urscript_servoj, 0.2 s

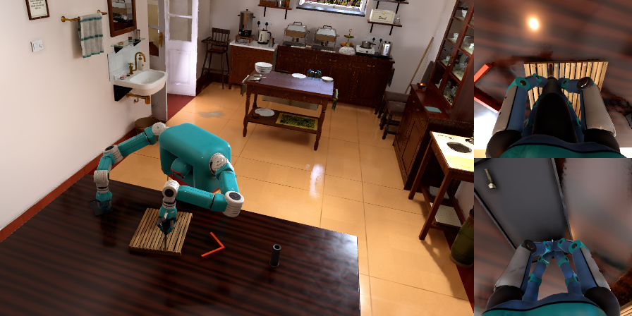R joints 66 33 -53 81 68 -98 -49, 525 -153 776, 0 1 -100, -23 97 1, 0, tips 0 -6 120, 6 0 121, 0 6 120, -5 0 120. L joints 65 72 -43 109 -93 97 43, 470 331 918, 14 0 -99, 98 -11 14, 22, tips 0 18 122, 19 0 122, 0 -17 122, -15 0 122. Torso joints 341. Base. Camera 1261 1415 2069, -66 -57 -49, -69 72 8
servoj([1.1533, 0.5750, -0.9214, 1.4197, 1.1822, -1.7044, -0.8576]) # right
rq_move(255) # right
set_thumb([0.000, -0.006, 0.120]) # right
set_index([0.006, 0.000, 0.121]) # right
set_middle([0.000, 0.006, 0.120]) # right
set_ring([-0.005, 0.000, 0.120]) # right
servoj([1.1274, 1.2570, -0.7551, 1.9074, -1.6301, 1.7008, 0.7530]) # left
rq_move(210) # left
set_thumb([0.000, 0.018, 0.122]) # left
set_index([0.019, 0.000, 0.122]) # left
set_middle([0.000, -0.017, 0.122]) # left
set_ring([-0.015, 0.000, 0.122]) # left
set_torso([0.341])
set_base([0.000, 0.000, 0.0000])

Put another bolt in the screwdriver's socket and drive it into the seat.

servoj([1.1620, 0.5672, -0.9237, 1.3798, 1.1799, -1.6938, -0.8843]) # right
set_index([0.003, 0.000, 0.119]) # right
set_middle([0.000, 0.003, 0.119]) # right
set_ring([-0.003, 0.000, 0.119]) # right
servoj([1.1264, 1.2551, -0.7624, 1.9084, -1.6444, 1.7023, 0.7551]) # left
rq_move(241) # left
set_thumb([0.000, -0.004, 0.109]) # left
set_index([-0.012, -0.002, 0.102]) # left
set_middle([0.002, 0.016, 0.097]) # left
set_ring([0.014, -0.002, 0.102]) # left
set_base([0.000, 0.000, 0.0002])
